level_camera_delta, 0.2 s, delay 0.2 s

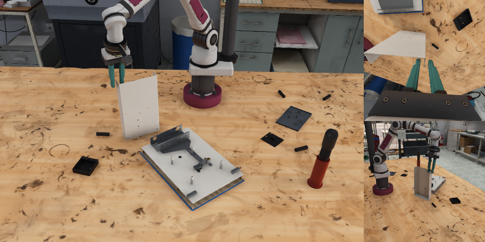R -218 573 993, -10 97 20, -88 0 -47, 20. Camera 815, 0 60 80, 100 0 0

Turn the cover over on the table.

R501505500524500514500
